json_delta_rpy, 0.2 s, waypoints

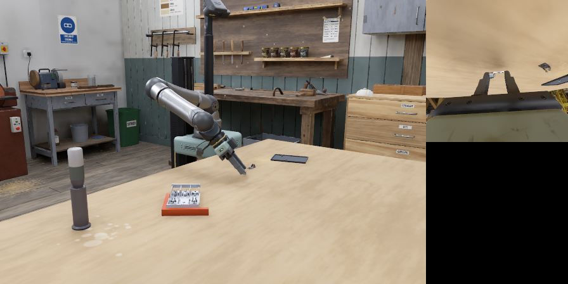R 513 -395 33, 57 30 -77, -47 88 0, 33. Base. Camera 1247 -1519 430, -60 77 -22, 79 61 0

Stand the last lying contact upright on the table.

{"arm": {"position": {"x": 0.0, "y": 0.0, "z": -6.0}, "rotation": {"roll": -0.1, "pitch": 0.0, "yaw": -0.2}, "grip": 0.28}, "base": {"forward": 0.0, "left": 0.7, "turn_left": 0.0}}
